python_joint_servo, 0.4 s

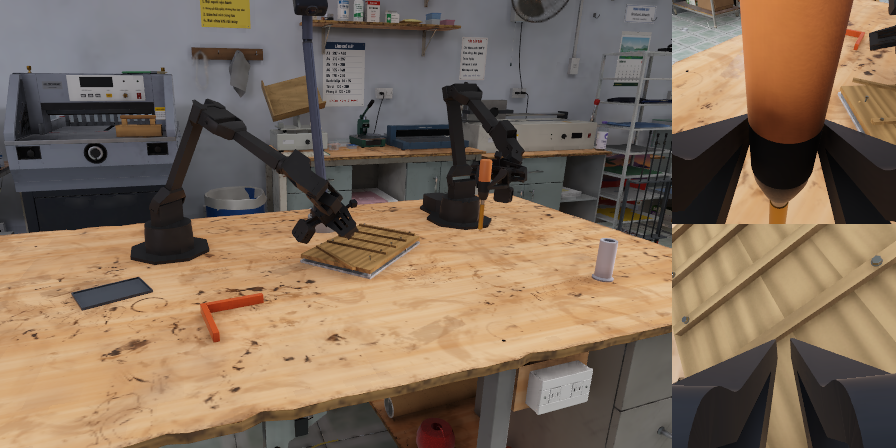R joints 46 28 90 50 64 -74, 292 -26 836, -42 56 -72, 91 22 -36, 7. L joints -6 -17 142 88 60 59, 370 324 955, 47 -82 -31, -87 -50 0, 30. Camera 1417 -471 1230, -90 33 -29, 34 94 1
right.servo_j([0.807, 0.489, 1.574, 0.868, 1.115, -1.284])
right.gripper.move(0.007)
left.servo_j([-0.103, -0.295, 2.483, 1.535, 1.053, 1.026])
left.gripper.move(0.030)

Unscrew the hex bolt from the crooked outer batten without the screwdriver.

right.servo_j([0.823, 0.530, 1.461, 0.753, 1.175, -0.764])
right.gripper.move(0.010)
left.gripper.move(0.020)
